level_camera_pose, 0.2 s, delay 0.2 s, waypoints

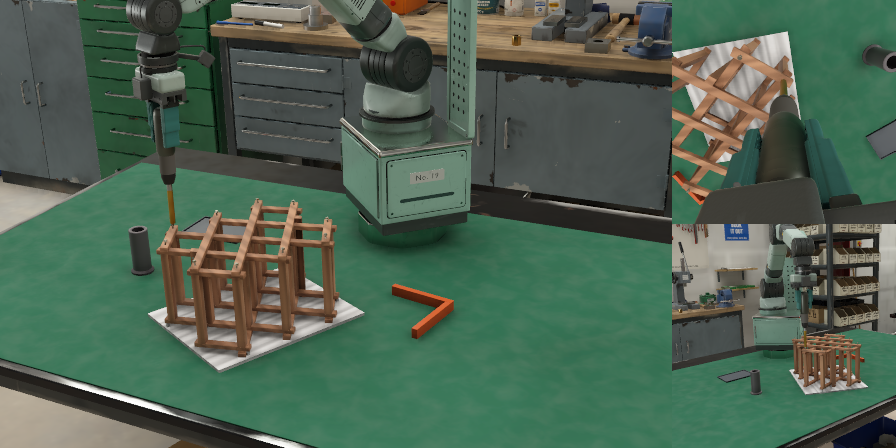R -324 547 1685, -2 100 -1, -61 0 79, 34. Camera 896, -1 40 92, 100 3 0
R419637671498600499439500579034

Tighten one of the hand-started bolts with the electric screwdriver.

R418637671499600499439500580000
